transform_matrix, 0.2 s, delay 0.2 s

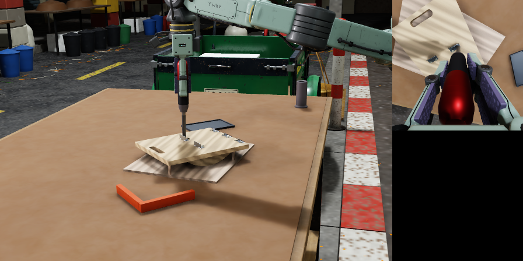R 818 139 185, 0 1 -100, 32 -95 -1, 29. Base. Camera 386 1511 483, 27 -92 -28, -96 -27 -2
matrix: 0.947 0.320 0.002 0.818 0.320 -0.947 0.013 0.139 0.006 -0.011 -1.000 0.185; gripper: 0.029
base: 0.000 0.000 0.000

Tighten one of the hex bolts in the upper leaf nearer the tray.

matrix: 0.952 0.307 -0.010 0.818 0.307 -0.952 0.016 0.138 -0.004 -0.019 -1.000 0.179; gripper: 0.015
